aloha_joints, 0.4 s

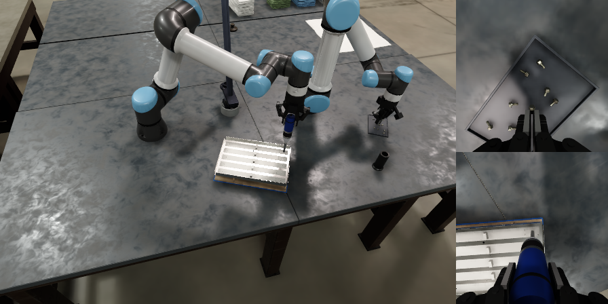R joints 49 22 81 104 91 -100, 382 156 228, 1 -1 -100, 50 86 -1, 38. L joints -70 1 141 141 92 116, 298 701 38, -2 0 -100, 11 -99 0, 2. Camera 1227 -321 1076, -65 16 -74, 24 97 0
[-1.227, 0.012, 2.466, 2.464, 1.600, 2.028, 0.02, 0.863, 0.392, 1.407, 1.810, 1.584, -1.753, 0.44]

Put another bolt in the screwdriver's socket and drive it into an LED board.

[-1.227, -0.040, 2.440, 2.384, 1.600, 2.028, 0.00, 0.862, 0.395, 1.415, 1.820, 1.583, -1.753, 0.00]
